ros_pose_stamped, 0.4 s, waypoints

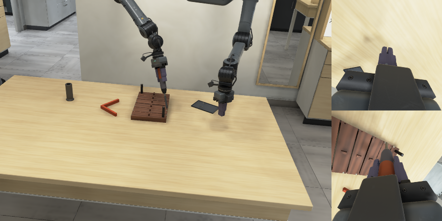R 433 -107 191, 24 34 -91, 50 76 41, 34. L 523 265 119, 3 3 -100, 82 -58 0, 2. Base. Camera 1960 490 893, -82 -30 -48, -38 93 6
right_pose: {position: {x: 0.4331, y: -0.1073, z: 0.1915}, orientation: {x: 0.279, y: 0.937, z: 0.200, w: 0.066}}
right_gripper: {position: 0.0339}
left_pose: {position: {x: 0.5234, y: 0.2646, z: 0.1193}, orientation: {x: -0.888, y: -0.459, z: -0.018, w: 0.008}}
left_gripper: {position: 0.0016}
base: {forward: 0.0000, left: 0.0000, turn_left: 0.000}

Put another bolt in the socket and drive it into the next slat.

right_pose: {position: {x: 0.4293, y: -0.0916, z: 0.2100}, orientation: {x: 0.341, y: 0.910, z: 0.226, w: 0.067}}
right_gripper: {position: 0.0000}
left_pose: {position: {x: 0.5236, y: 0.2645, z: 0.1194}, orientation: {x: -0.888, y: -0.459, z: -0.018, w: 0.008}}
left_gripper: {position: 0.0000}
